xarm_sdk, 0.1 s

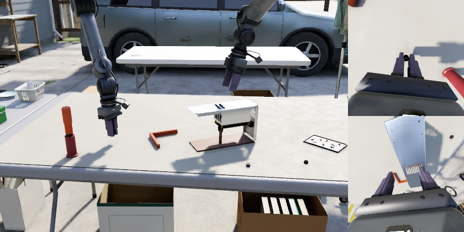R 421 -118 244, -20 16 -97, -63 -77 0, 66. L 104 272 49, 0 -6 -100, -100 -1 0, 15. Base. Camera -823 -770 642, 74 57 -36, 60 -80 -2
right.set_servo_cartesian([420.8, -117.9, 243.9, -179.8, 14.8, -39.3])
right.set_gripper_position(597)
left.set_servo_cartesian([104.2, 271.9, 49.0, 179.8, -3.5, -89.7])
left.set_gripper_position(137)
base.move(0.0, 0.0, 0.0)

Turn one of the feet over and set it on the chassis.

right.set_servo_cartesian([411.1, -81.2, 259.9, -179.9, 27.8, -42.8])
right.set_gripper_position(506)
left.set_servo_cartesian([126.3, 259.8, 81.6, 179.8, -12.0, -87.2])
left.set_gripper_position(4)
base.move(0.0, 0.1, 0.0)
